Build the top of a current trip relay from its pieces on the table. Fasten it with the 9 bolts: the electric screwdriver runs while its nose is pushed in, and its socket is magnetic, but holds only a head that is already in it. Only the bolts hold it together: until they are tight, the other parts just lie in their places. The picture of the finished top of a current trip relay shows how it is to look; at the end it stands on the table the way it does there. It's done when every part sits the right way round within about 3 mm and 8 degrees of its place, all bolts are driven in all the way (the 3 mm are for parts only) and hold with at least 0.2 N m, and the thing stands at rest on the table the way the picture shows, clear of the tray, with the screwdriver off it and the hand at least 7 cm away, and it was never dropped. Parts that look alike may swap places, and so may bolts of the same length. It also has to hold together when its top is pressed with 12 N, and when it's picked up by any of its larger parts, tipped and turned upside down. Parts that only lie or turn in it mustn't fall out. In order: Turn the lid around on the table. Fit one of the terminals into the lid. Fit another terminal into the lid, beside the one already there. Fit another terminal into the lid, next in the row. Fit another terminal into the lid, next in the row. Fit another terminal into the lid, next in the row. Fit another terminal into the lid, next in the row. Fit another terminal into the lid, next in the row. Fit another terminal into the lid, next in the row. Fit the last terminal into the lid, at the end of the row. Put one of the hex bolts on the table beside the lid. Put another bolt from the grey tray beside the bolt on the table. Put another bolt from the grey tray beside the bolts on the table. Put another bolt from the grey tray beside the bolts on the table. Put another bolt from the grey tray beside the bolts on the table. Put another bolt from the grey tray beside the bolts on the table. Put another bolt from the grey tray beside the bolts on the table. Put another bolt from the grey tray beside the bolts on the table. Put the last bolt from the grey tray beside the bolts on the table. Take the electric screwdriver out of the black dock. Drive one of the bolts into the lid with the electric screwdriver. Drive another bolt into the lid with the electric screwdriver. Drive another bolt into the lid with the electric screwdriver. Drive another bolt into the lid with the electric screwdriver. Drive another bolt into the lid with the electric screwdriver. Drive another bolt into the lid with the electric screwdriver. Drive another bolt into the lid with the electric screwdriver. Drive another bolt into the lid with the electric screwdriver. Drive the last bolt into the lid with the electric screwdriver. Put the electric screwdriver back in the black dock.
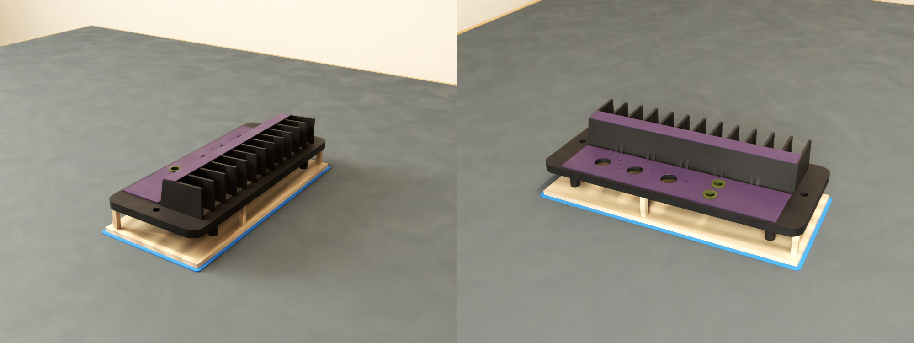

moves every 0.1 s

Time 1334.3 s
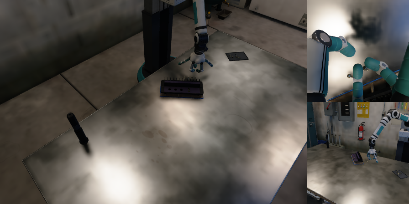C549 R574733526500600503490503401024t500480633i613464629m512516632r488516632l389464631e557594590

R543502526500502500500
R543502526500502500500t500499500m501502500r499501500
R543500526
R543499526500501500500t500499500
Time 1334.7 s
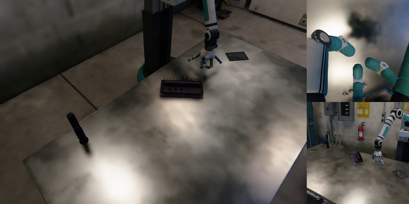C549 R592734537499600502488502401026t500479633i613464629m512517632r488517632l389464631e568591595

R544502527500502500500t500499500
R545505528500502499500r500501500
R545503528499502499500
R544499527t500499500m501501500r499502500
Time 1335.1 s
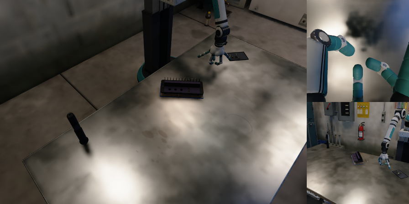C549 R611735549500600501485501401028t500478633i613464629m513518632r487518632l389464631e579591601

R543499528500501500500t500497500m502502500r498502500
R543501529500501500500r498502500
R544500529500502499500
R545498528500502499500m501501500
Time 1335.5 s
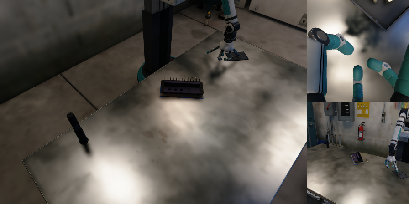C549 R627735560499600501484501401032t500475633i613464629m514519632r486520632l389464631e590591608

R544497527
R542497526500501500500
R539498524
R534500523500501499500
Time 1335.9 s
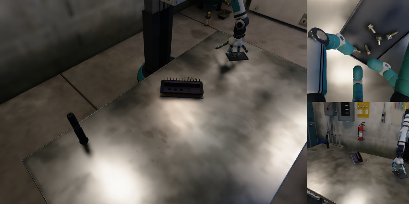C549 R648735573499600500481500402034t500475633i613464629m515520632r485520632l389464631e599594616

R525501516500501499500
R515500509
R506499504
hold
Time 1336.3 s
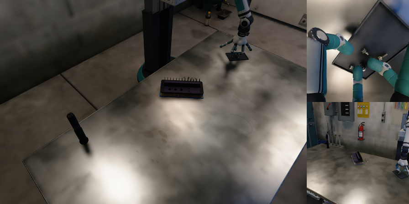C549 R655735578499600500480500402034t500475633i613464629m515520632r485520632l389464631e602596619

hold
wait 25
Rt500502500m499499500r501499500
R500501499t500504500m497497500r503497500
R501503498499498500500t500502499i499500501m499499499r501499499l499500499
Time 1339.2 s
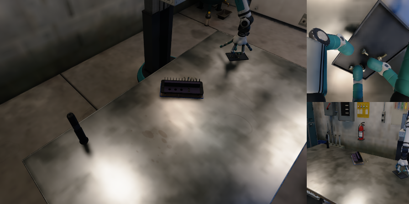C549 R656735578500600500480500402033t500476633i613464629m514520632r486520632l389464631e602596619

R502507497499497500500t500504498i494502505m498497498r502497498l503501502
R503509496500496500500t500504498m498497498r502497498l506502505
R503510496i494502505l506502505
R502509498500498500500i494502505l504501503
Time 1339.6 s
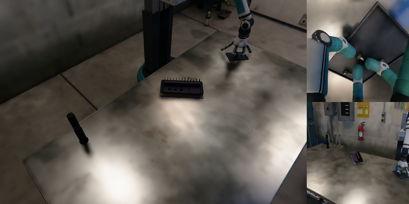C549 R657739576499600500485500401024t500481631i608465633m512517631r488517631l395466636e604601618

R500506499i494502505m499499500r501499500l502500501
R499504500t500501500i494502504m499499500r501499500l501500500
R498502500500500499500i494502504
Rt500501500i494502504m499499500r501499500
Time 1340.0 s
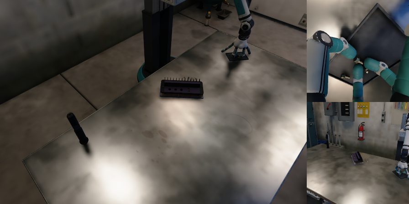C549 R658741576499600500486500401020t500482631i604466636m511515631r489515631l399467639e604602618

Rt500501500i494502504
Ri494502504
Rt500501500m500499500r500499500
Rt500501500i494502504m499499500r501499500
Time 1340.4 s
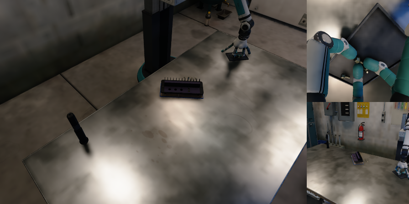C549 R658741576499600501486501401018t500483631i603467637m510514631r490514631l399467639e604603618

hold
Rt500501500m499499500r501499500
Rt500501500
Rt500501500m499499500r501499500
Rt500501500m499499500r501499500
Rt500501500m499499500l501500500
Rt500501500r501499500
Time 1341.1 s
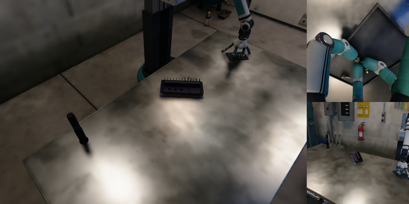C549 R658741576499600501486501401015t500485631i603467637m510513631r490513631l399467639e604603618

Rt500501500m499499500
Rr501498499
Rt500501500m499499500
Rt500501500r501499500
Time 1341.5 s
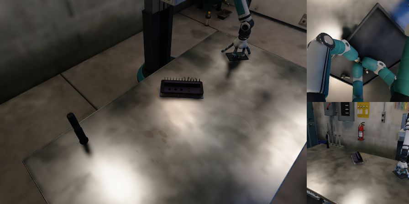C549 R658741576499600501486501401013t500486630i603467637m509512631r491512631l399467639e604603618

Rm499499500r501499500
Rt500501500
Rl500501500
Rm499499499l499500500
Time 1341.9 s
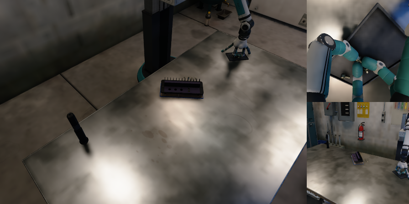C549 R658741576499600501486501401011t500487630i603467637m509511631r491511631l399467639e604603618

Rt500501500r501499499
Rl499500499
Ri494502504
Rr502499500
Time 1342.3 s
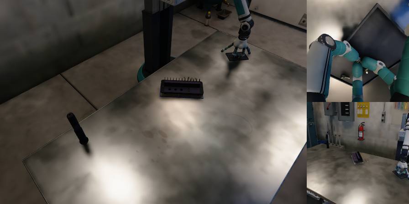C549 R658741576500600501486500401010t500488630i603466637m509511631r491511631l397466637e604602618

R498501500l504501503
R498500500l505502503
Ri494502504
R498500500m498498499l503501502
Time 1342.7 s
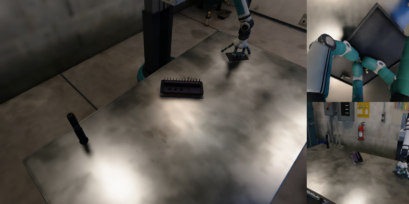C549 R658741576500600500486500401010t500488631i603466637m509511631r492510631l397466638e604602618

Ri494502504l506502504
R498498500t500501500
R498497500i494502504
R498495500i494502504
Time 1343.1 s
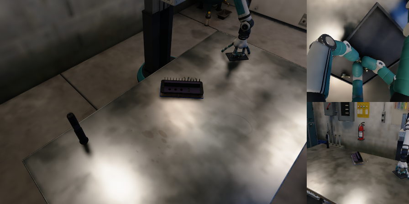C549 R658740576500600500486500401009t500488631i601467639m509510631r492510631l400467639e604602618

R499494500i495502503m497499499r502499499
R499491500
R499490500t500501500l502501501
R499492500
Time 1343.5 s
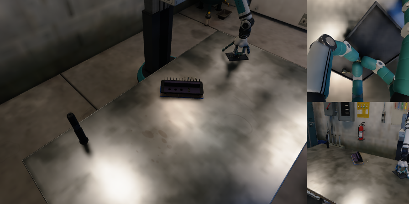C549 R658738576500600500486500401009t500488631i595469642m508510632r492510632l403468641e603599618

hold
R499499500t500501499r503498498
hold
hold
